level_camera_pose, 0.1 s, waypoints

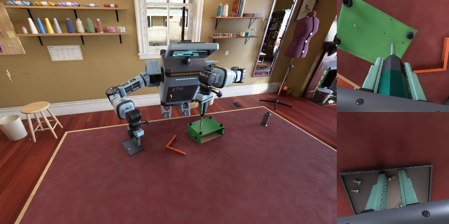R -201 671 740, 0 100 0, 70 0 -72, 20. L 211 468 806, 0 100 1, -74 1 -67, 31. Base. Camera 688, 0 51 86, 100 0 0
R450668435500600500570500428020 L553617452500600501426501433031 B500500500

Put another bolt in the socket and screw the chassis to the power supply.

R450668435500600500568500427017 L553617452500600501426501432015 B500501500
